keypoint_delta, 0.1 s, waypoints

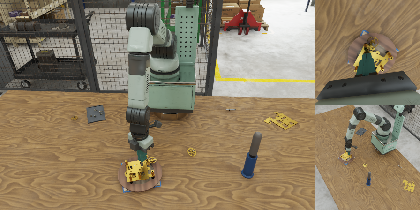R -85 742 693, 0 100 0, 76 0 -65, 2. Camera 806, -2 57 82, 100 3 0

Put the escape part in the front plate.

R499504500498501503505501498
